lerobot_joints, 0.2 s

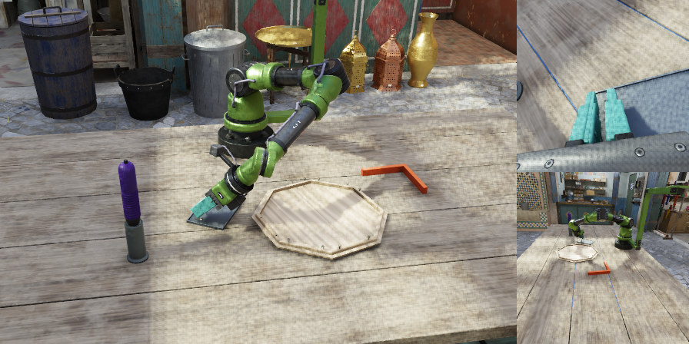R joints -42 73 -69 98 -137 -69 117, 380 -164 795, -31 -64 -70, -84 53 -11, 13. Camera 1481 -205 1527, -86 14 -50, 16 99 1
{"j1.pos": -41.9, "j2.pos": 73.1, "j3.pos": -69.2, "j4.pos": 97.9, "j5.pos": -137.0, "j6.pos": -68.6, "j7.pos": 117.4, "grip.pos": 14}

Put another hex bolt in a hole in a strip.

{"j1.pos": -41.8, "j2.pos": 73.4, "j3.pos": -69.0, "j4.pos": 97.9, "j5.pos": -136.8, "j6.pos": -68.2, "j7.pos": 117.3, "grip.pos": 14}
